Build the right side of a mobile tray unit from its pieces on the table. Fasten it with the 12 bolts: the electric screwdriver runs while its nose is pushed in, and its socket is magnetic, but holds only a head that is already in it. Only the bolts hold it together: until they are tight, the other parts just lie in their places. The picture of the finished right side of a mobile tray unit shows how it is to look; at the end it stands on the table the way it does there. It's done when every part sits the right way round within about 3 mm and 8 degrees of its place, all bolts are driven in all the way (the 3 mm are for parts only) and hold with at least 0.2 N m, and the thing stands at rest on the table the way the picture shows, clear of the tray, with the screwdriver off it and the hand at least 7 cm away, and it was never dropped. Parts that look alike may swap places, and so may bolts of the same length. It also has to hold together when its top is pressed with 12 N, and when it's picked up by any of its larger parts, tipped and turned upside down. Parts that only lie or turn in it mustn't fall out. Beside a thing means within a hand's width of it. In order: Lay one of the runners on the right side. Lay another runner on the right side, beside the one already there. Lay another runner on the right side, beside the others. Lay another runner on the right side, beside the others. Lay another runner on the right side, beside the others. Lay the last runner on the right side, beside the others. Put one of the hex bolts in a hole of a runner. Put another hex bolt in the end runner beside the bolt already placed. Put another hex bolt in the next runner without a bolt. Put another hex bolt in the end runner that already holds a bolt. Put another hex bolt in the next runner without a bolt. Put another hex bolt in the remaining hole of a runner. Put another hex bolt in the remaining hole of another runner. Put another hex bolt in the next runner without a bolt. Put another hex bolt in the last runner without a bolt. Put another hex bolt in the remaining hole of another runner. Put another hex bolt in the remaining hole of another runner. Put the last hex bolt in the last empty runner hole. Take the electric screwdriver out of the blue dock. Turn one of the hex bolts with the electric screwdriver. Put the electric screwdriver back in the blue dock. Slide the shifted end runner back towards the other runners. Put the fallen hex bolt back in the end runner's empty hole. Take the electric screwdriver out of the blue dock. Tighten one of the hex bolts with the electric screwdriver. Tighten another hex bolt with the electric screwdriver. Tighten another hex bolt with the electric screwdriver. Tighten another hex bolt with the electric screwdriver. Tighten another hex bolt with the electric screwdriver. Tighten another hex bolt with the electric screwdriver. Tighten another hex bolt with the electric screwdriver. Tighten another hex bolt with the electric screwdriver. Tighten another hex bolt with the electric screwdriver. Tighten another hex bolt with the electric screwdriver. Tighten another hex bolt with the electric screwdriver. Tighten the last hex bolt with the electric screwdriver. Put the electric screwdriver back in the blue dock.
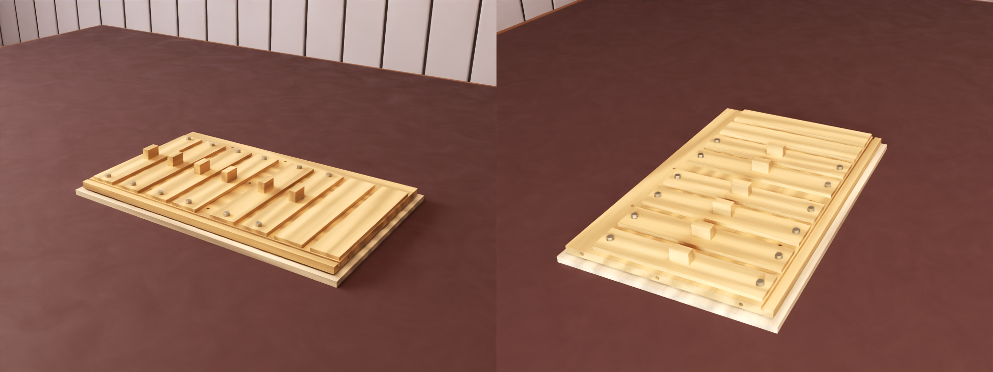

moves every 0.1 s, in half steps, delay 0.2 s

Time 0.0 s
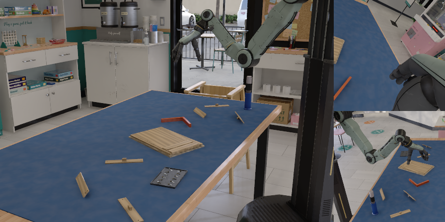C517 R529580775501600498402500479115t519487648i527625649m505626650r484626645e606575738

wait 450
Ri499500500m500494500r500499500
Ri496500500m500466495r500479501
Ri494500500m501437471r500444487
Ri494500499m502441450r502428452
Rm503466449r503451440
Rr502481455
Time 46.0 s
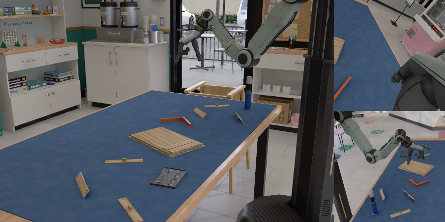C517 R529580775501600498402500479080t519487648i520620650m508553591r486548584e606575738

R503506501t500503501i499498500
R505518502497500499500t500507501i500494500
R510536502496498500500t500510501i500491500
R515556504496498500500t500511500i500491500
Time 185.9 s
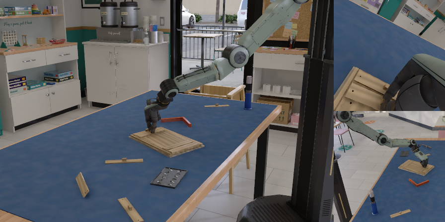C517 R479652681494600500451497587000t519546649i522565650m508554576r486552568e578564677

hold
hold
Rt501512496
hold
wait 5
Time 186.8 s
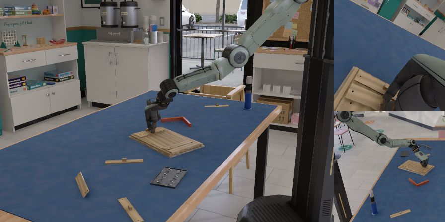C517 R479652681494600500451497587000t519546649i522565650m508554576r486552568e578564677

hold
R500498500498500501500
R501498502496502502500
R501502502496504502500
R501506502
R500504500498500501500
R500506500
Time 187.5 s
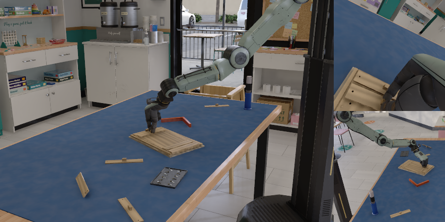C517 R479652681493600498452498588000t519546649i522565650m508554576r486552568e579565677

hold
R501506502
hold
hold
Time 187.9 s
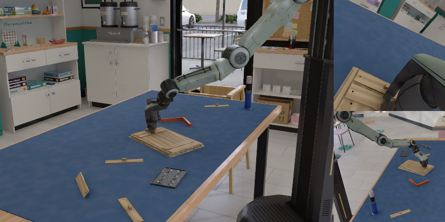C517 R479652681493600497452499588000t519546649i522565650m508554576r486552568e578565677

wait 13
Rt502511496i502489496
Rt501505498i501495498
Rt500499500i500501500
hold
Rt500499500
Rt500499500i500501500
R502504499t500498500i499502500
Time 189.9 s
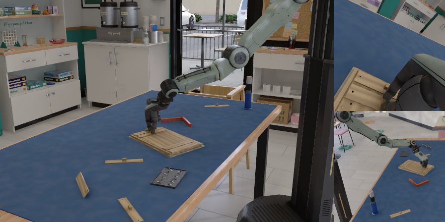C517 R479652681493600497452499588000t518544649i522566650m508554576r486552568e578564678

Rt500495500i499506500m500499502r500499502
Rt501494500i499507500m500501505r500498506
Ri499507500m500500506r500499506
Rt502496500i499506500m500497506r500499507
R500500500t501499500m500499507r500498507
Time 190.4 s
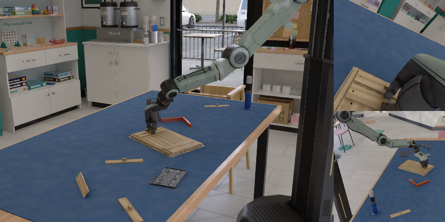C517 R479653681493600497452499588002t519541648i522570650m508554578r487551570e578564677

R500496500t500505499i500497499m500499506r500498505
R500490500t500511498i501491498m500500501r500499499
R501484502t501514497i502487497m500500496r500500496
R500478500m500500496
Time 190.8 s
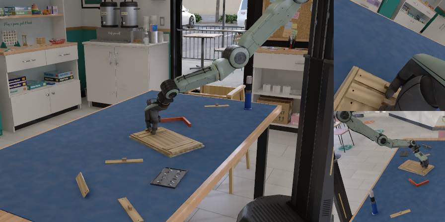C517 R479653681493600497452499588006t520539648i521575649m508552587r487548579e578565677

R500476500t500504499i500497499m500500496r500500497
R500484500t499491502i499508503m500501504r500500504
Rm499502505r500500505
R500498500i499506502
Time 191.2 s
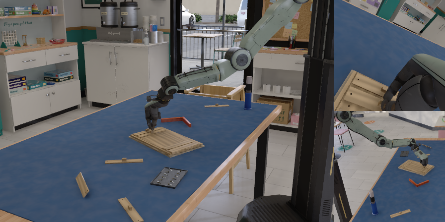C517 R479648681493600497452499588000t520549646i522565647m508552583r487549575e581567678

Rm500500502
R500500500
Rm500499501
Rm500499501
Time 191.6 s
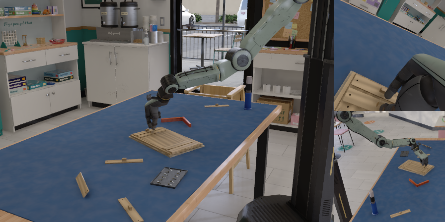C517 R479648681493600497452499588003t519540648i521573650m508553588r487548580e581567678

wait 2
Rt500499500i500501500
R500504500503500501500
R499508498510500502500
R501514497512498503500
R501520497512498503500
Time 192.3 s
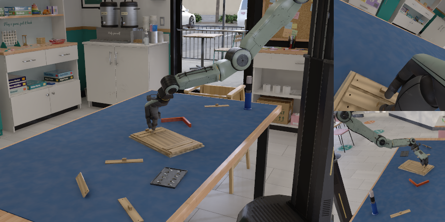C517 R479648681492600499452497588004t519539648i521573650m508553589r487549580e581567678

R501520497510498502500
R499512498
Rt500503500i500496500
Rt500504500
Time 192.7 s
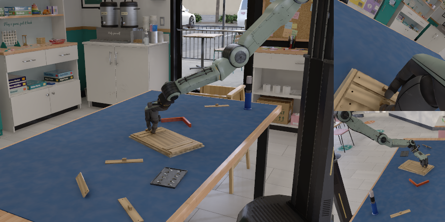C517 R479652681491599507451489586004t519539648i521573650m508553589r487549580e578563675

Ri500495500
Rt500504500i501495500
Ri501495500
Rt500500499i500498500
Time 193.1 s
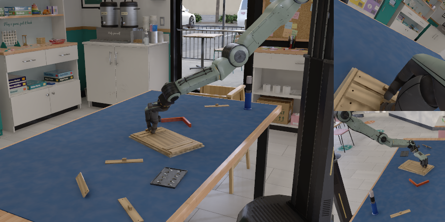C517 R479652681491599507451489586000t519543648i522569650m508553589r487549580e577562674

Rt501505498i501495498m500500499r500500499
Rt501510497i501490496m500500496r500500496
Rt502513496i502489495
Ri502490496m500500496r500500496
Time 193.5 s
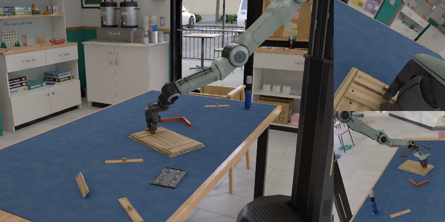C517 R479652681491599507451489586000t519543648i522566650m508553589r487549579e577562674

Ri502490496m500500496r500500497
Rm500500496r500500497
R500498500m500500496r500501497
R500494500m500500496r500501497
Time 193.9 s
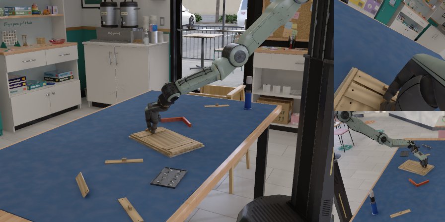C517 R479652681491599507451489586000t520544648i522566650m508553583r487549574e577562674

R500492500r500501497
R500492500m500500497r500501497
R500494500m500501497r500501497
Rr500501498
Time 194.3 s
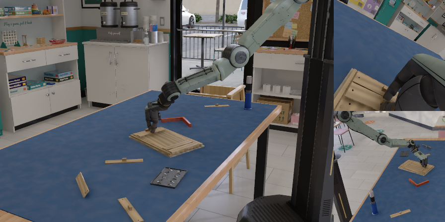C517 R479651681491599507451489586000t520544648i522566650m508553579r487550570e578563675

Rr500501499
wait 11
Rt502513496
Rt501512496i502489496
R501502502497502499500
R501504502494502496500
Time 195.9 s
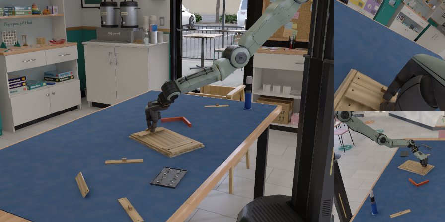C517 R479651681491599507451489586000t520544648i522566650m508554576r486551568e578564675

R500508500492502497500
R498508501493500499500
R500508500
R500506500
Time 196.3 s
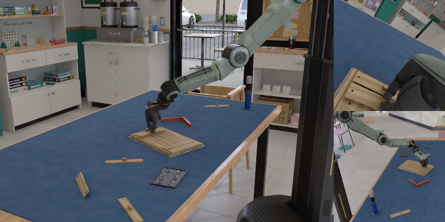C517 R479652681492600504452493587000t520544648i523566650m508554576r486551568e578563676

R502506499
hold
hold
hold
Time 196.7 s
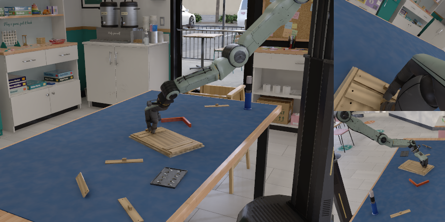C517 R479653681492600502451495587000t520544648i523566650m508554576r486551568e577563676

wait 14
R502504499
R502500499
R502496499
R500494500
R500496500
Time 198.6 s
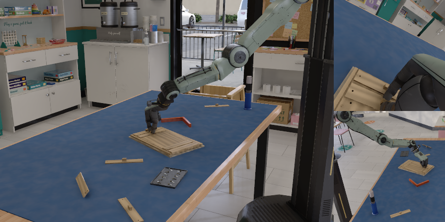C517 R479653681492600502451495587000t519544648i523566650m508554576r486551568e578563676

hold
hold
hold
hold
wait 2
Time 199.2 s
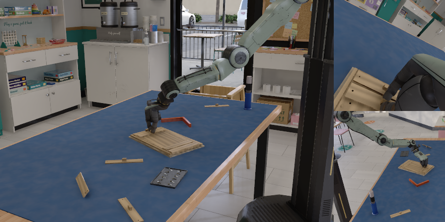C517 R479652681493600502451495587000t519544648i523566650m508554576r486551568e578564676

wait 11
R500502500498502501500
R500504500
R501504502498500501500
R501506502498500501500
hold
